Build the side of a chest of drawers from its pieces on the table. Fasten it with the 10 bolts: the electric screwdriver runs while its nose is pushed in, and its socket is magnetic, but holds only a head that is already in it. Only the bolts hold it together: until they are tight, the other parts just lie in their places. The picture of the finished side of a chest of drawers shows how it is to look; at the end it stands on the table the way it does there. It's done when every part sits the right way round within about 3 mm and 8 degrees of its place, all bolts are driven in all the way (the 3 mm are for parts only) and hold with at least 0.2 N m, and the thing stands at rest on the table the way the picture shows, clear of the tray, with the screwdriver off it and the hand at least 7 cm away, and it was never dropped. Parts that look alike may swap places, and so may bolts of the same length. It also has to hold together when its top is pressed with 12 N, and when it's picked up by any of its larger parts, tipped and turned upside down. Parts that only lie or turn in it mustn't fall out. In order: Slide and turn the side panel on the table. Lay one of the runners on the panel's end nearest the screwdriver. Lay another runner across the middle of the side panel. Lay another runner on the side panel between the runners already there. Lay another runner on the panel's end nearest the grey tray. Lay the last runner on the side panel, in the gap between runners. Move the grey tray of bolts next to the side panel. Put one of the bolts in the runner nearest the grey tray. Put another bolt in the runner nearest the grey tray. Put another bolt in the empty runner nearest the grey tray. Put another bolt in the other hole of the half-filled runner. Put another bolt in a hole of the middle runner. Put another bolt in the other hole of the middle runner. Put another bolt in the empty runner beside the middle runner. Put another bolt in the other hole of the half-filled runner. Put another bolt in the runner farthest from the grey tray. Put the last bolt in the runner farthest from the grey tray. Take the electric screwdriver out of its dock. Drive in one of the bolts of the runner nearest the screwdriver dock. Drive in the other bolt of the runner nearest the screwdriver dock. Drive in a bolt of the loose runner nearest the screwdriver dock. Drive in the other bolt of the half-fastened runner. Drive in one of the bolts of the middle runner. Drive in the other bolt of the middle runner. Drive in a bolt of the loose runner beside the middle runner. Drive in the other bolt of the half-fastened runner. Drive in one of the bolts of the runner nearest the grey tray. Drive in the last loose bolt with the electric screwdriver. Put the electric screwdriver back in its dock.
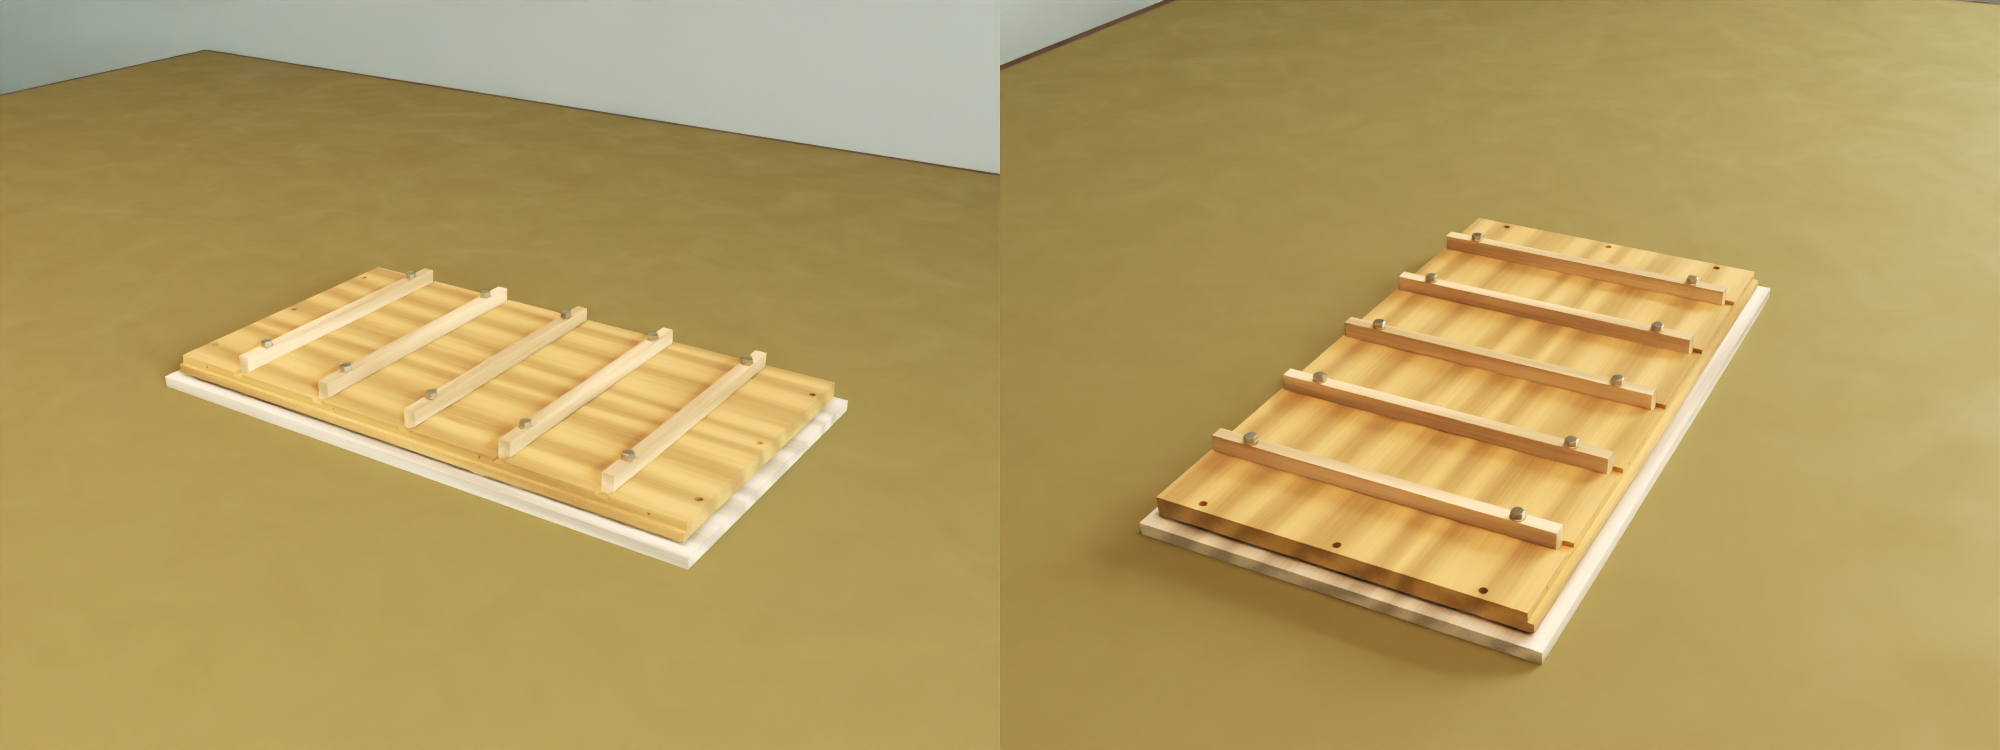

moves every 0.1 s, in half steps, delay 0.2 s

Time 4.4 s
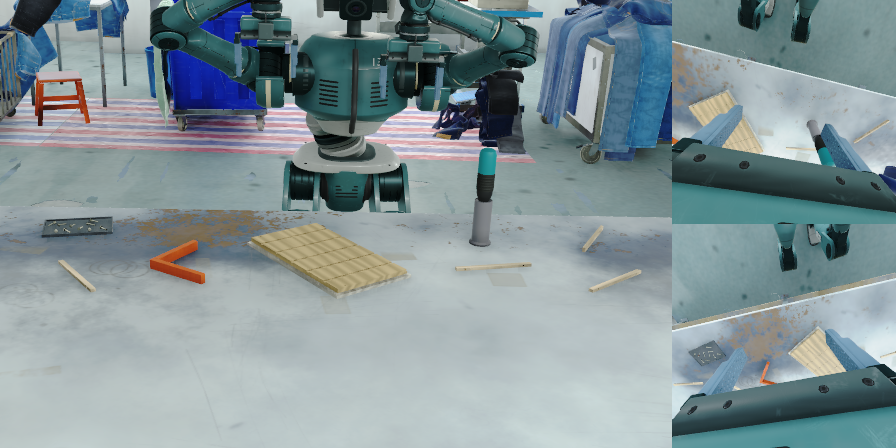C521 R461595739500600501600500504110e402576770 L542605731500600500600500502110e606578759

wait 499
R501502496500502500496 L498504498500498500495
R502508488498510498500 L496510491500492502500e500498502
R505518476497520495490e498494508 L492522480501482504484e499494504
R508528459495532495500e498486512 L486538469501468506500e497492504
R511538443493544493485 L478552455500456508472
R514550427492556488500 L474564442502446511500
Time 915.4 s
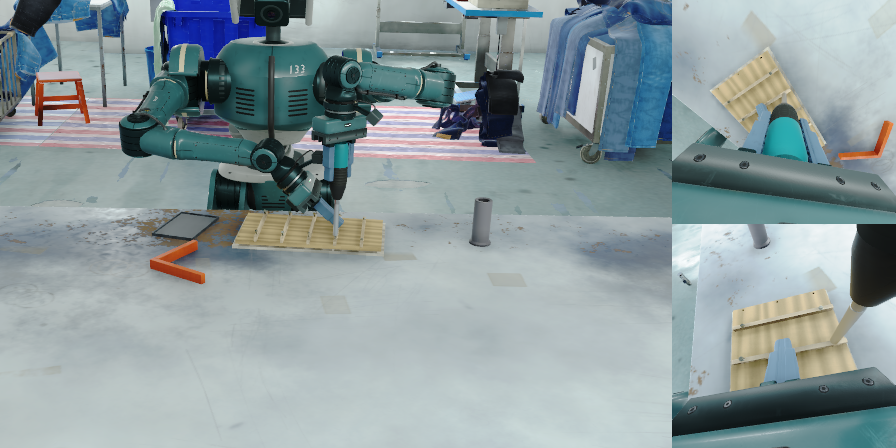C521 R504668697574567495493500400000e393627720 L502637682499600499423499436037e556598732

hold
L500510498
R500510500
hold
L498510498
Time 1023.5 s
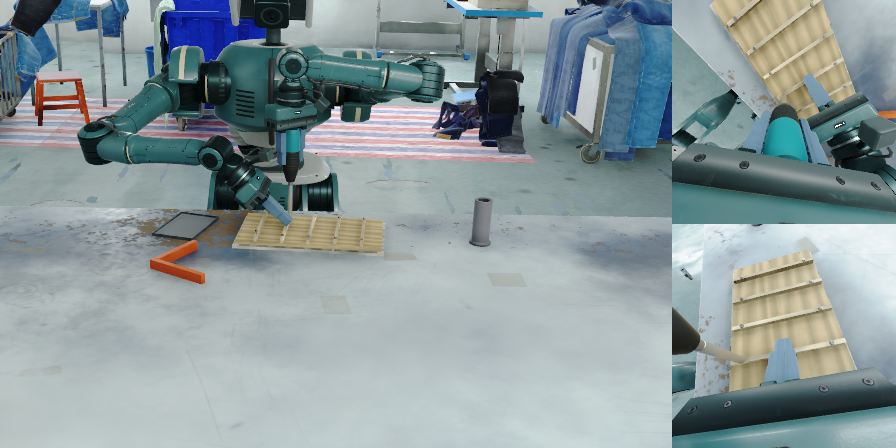C521 R476668699574567495493500400000e368635730 L476639716500600500424500435037e549595730

hold
L500510500
hold
hold
hold
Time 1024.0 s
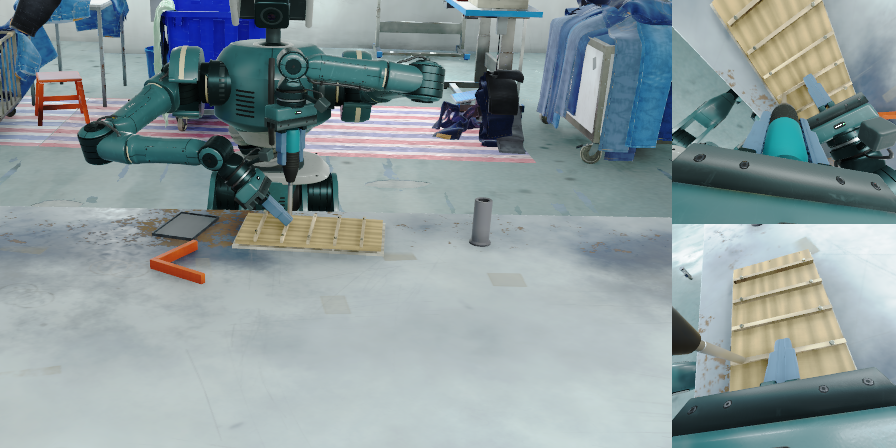C521 R476668699574567495493500400000e368635730 L476639716500600500424500435037e549595730

hold
hold
Le494550487
hold
hold
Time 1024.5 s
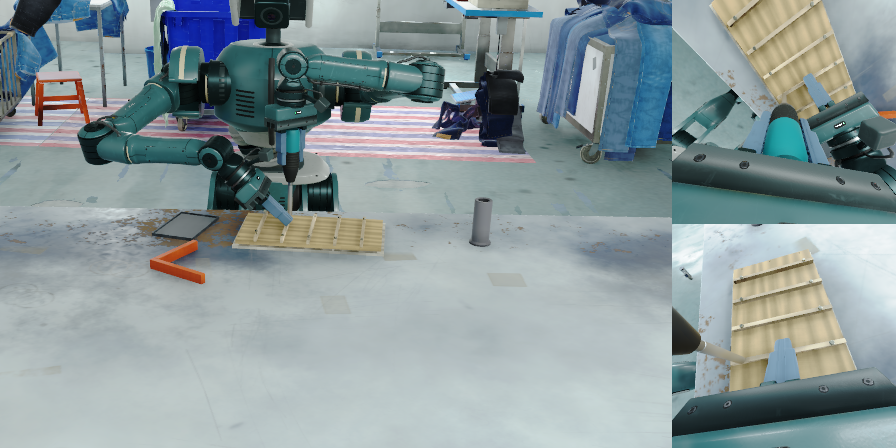C521 R476668699574567495493500400000e368635730 L476639716500600500424500436037e549598729

hold
hold
hold
hold
hold
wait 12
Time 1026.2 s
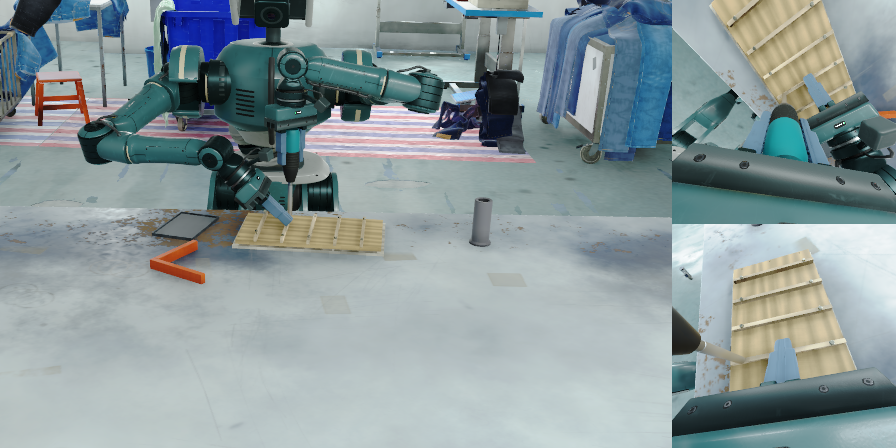C521 R476668699574567495493500400000e368635730 L476639716500600500424500436037e549600728

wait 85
L500506500
L500502500e501488504
L500496500e503478507
L500492500
L500492500
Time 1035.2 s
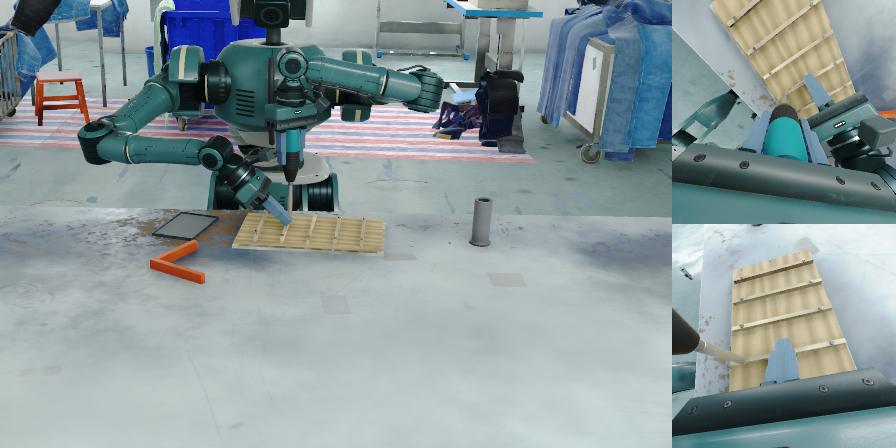C521 R476668699574567495493500400000e368635730 L476639716500600500424500436037e549598729

L500488500e500488502
L500484500
L500486500
R500506500 L500488500
R500502502 L500488500
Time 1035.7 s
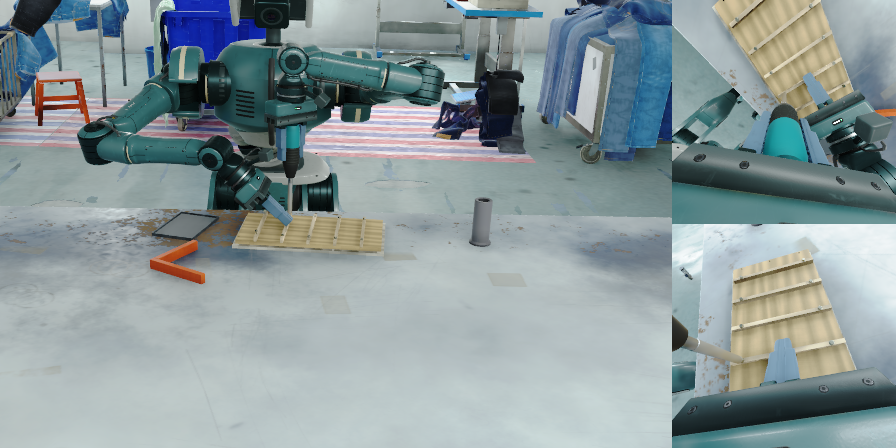C521 R476668699574567495493500400000e368635730 L476636716500600500424500436037e549595730

R496494501 L500488500
R490486500 L498488500
R477484502 L492488500
R462488505 L481488503
R450496505 L466490506
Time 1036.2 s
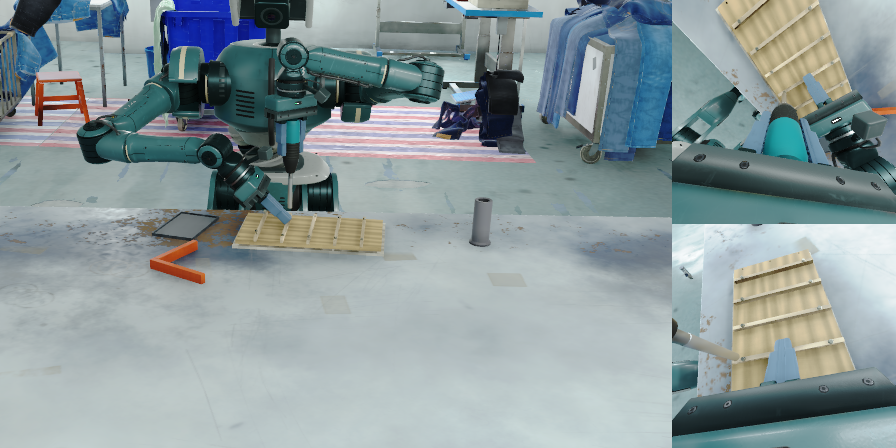C521 R474666699573568495493500400000e366633731 L476633716500600501423500436037e548594729

R448502504 L456494508
R458506504 L454496507498500500500
R475506503 L456496508
R490506500 L466494506
L479496504
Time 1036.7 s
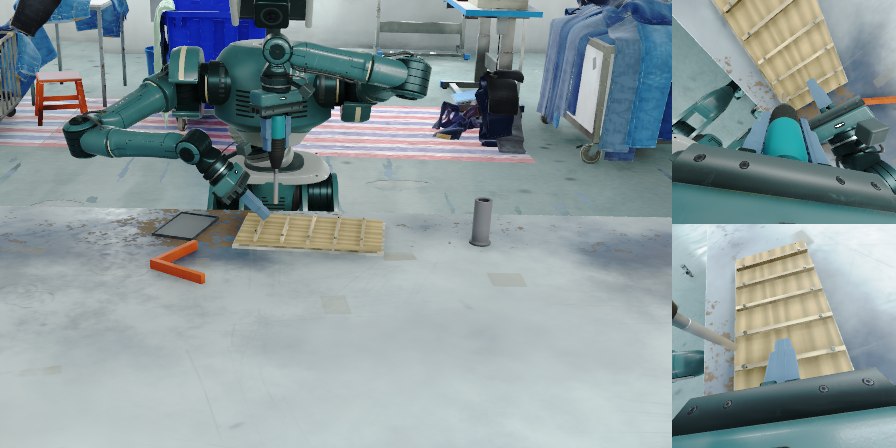C521 R462666700573568495493500400000e357633737 L465632717500600500423500436037e538591727

L489498502
hold
hold
hold
hold
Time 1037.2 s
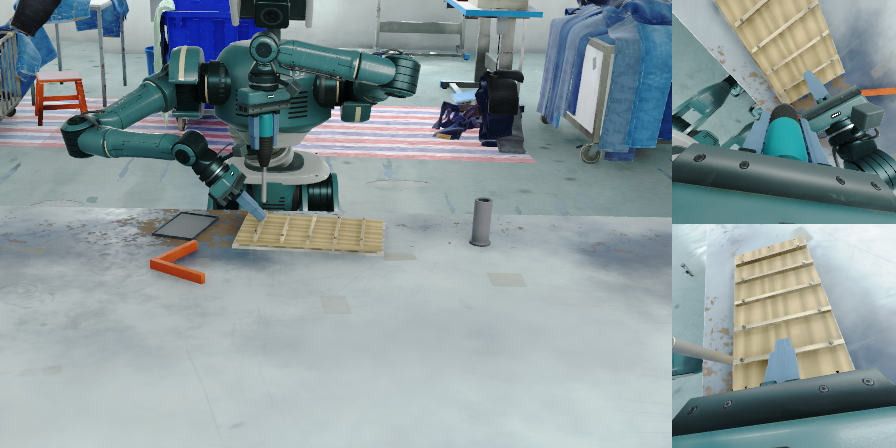C521 R462666700573568495493500400000e357633737 L461631718500600500423500436037e535591726

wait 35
R500502500
R500506500
R500508500
R500506500
R500506500
R500508500
R500510500
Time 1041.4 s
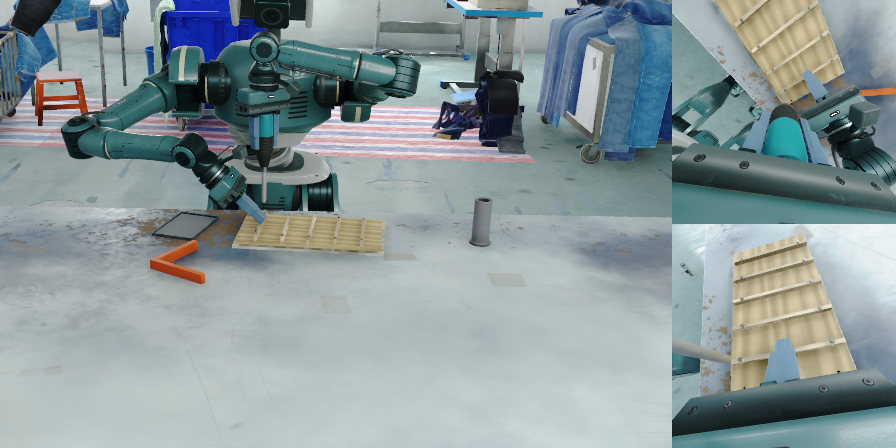C521 R462668700573568495493500400000e357634737 L461631718500600500423500436037e535591726

hold
hold
R498508502
hold
hold
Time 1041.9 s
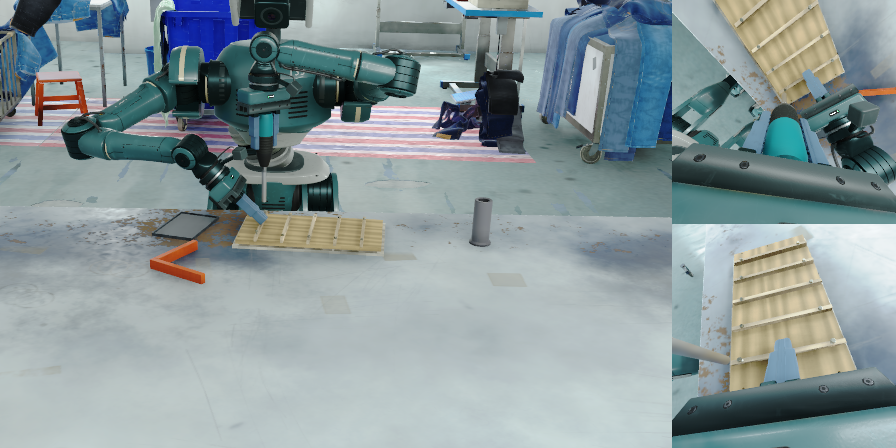C521 R462668700574567495493500400000e357634737 L461631718500600500423500436037e535591726

hold
hold
Re505526505
hold
hold
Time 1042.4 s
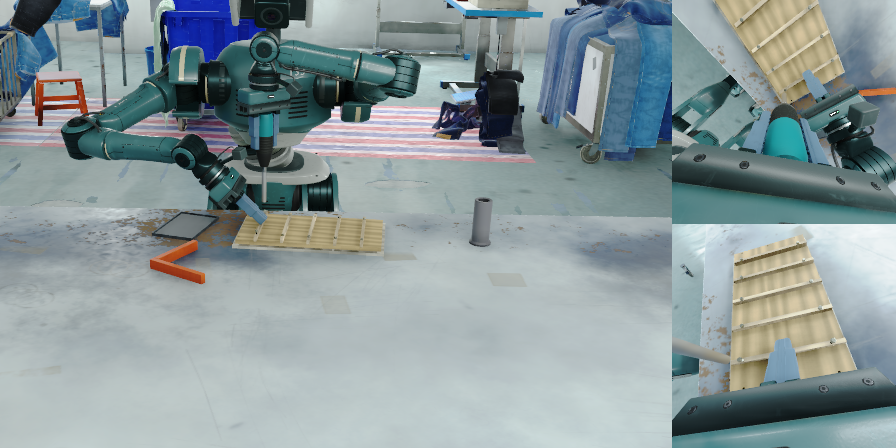C521 R462668700574567495493500400000e357636738 L461631718500600500423500436037e535591726

hold
hold
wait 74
L502500500
L503504496
L503508494
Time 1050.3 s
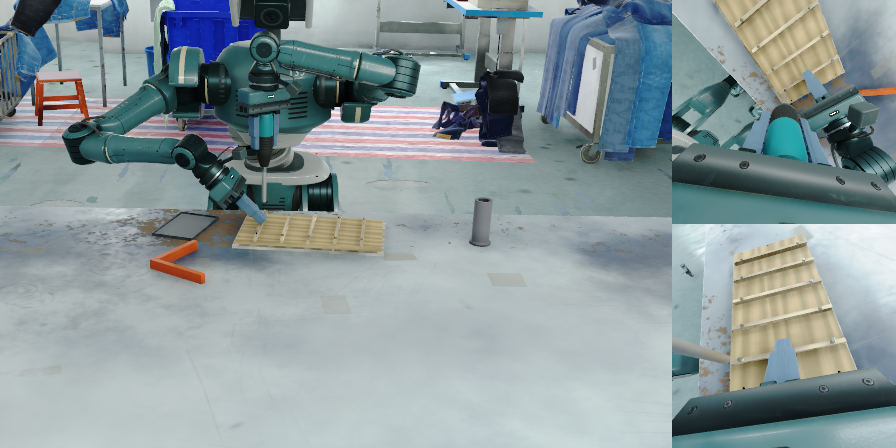C521 R462668700574567495493500400000e357637738 L461631718500600500423500436037e535591726

L503510493
L503510494
L500510498
L500510500
L500510500
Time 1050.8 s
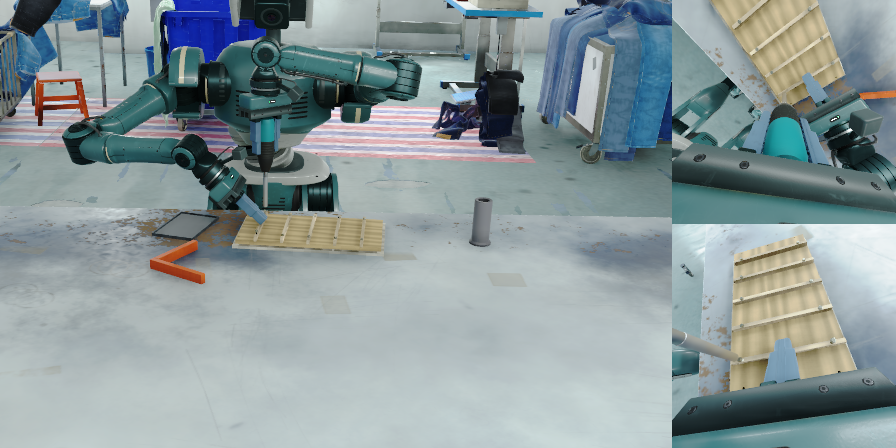C521 R462668700574567495493500400000e357637738 L462635717500600500423500436037e536593726

L500510500
L500508500
L500510500
hold
L500508500
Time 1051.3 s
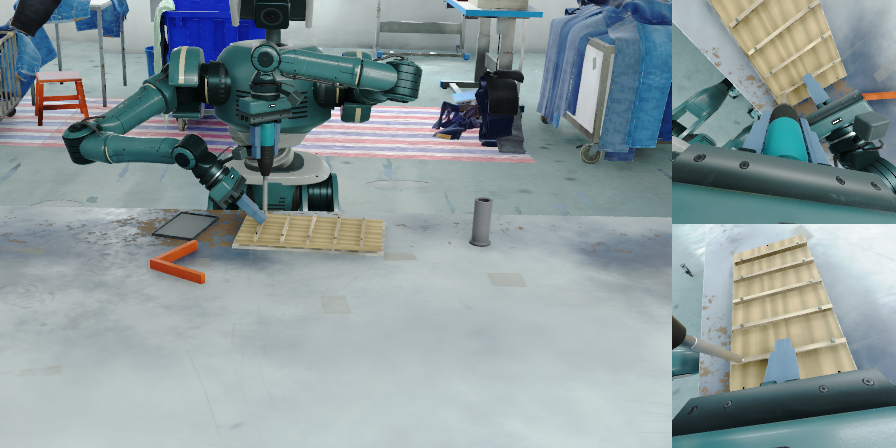C521 R462668700574567495493500400000e357637738 L462636717500600499423499436037e536594726

hold
L500508500
hold
hold
L500508500
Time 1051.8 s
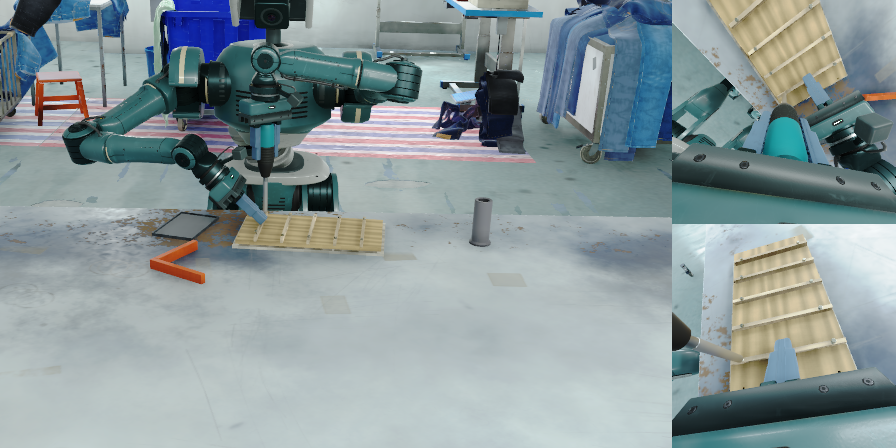C521 R462668700574567495493500400000e357637738 L462637717500600499423499436037e536594726

hold
L500508500
L500508500
L500510500
hold
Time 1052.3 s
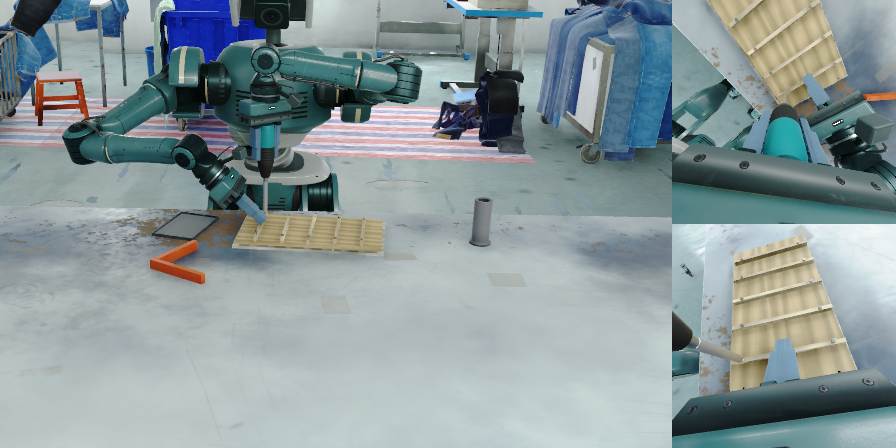C521 R462668700574567495493500400000e357637738 L462637717500600499423499436037e536594726

hold
hold
hold
L500510500
hold
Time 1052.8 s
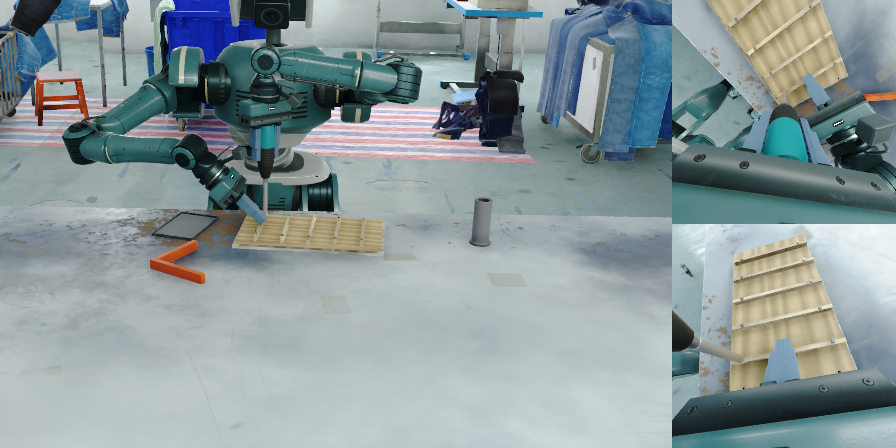C521 R462668700574567495493500400000e357637738 L462638717500600499423499436037e536594726

hold
hold
hold
hold
L500510500
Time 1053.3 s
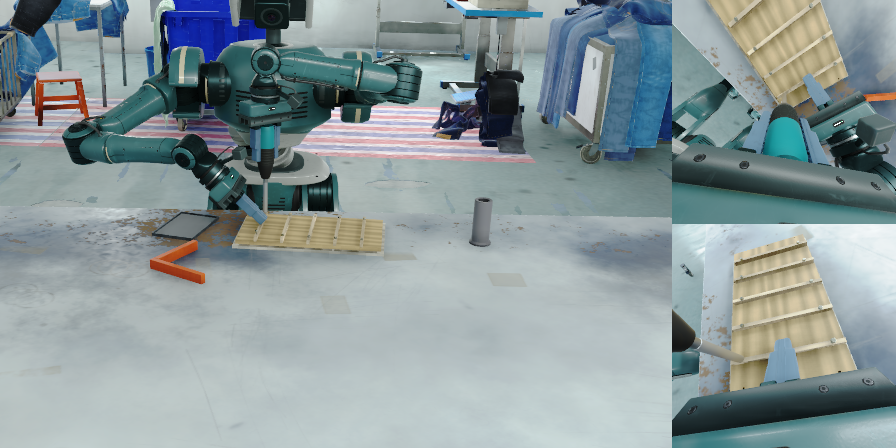C521 R462668700574567495493500400000e357637738 L462638717500600499423499436037e536595726

hold
hold
hold
hold
L500510500
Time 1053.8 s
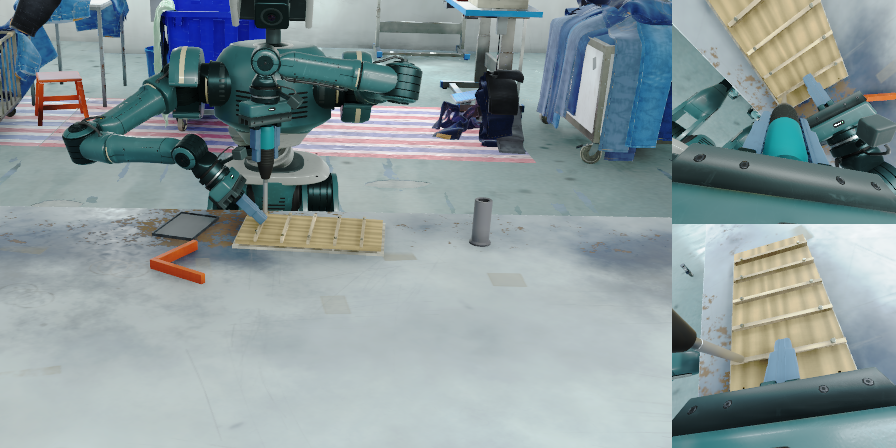C521 R462668700574567495493500400000e357637738 L462638717500600499423499436037e536595725

hold
hold
hold
L500510500
hold
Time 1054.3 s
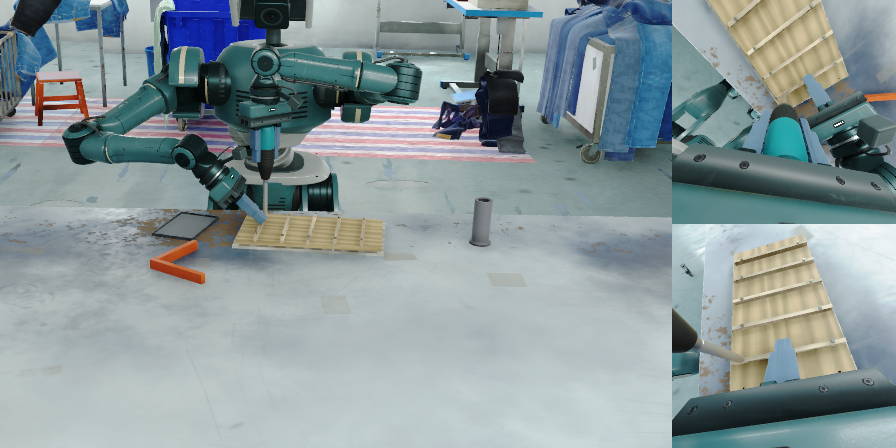C521 R462668700574567495493500400000e357637738 L462638717500600499423499436037e536595725

hold
hold
L500510500
hold
hold
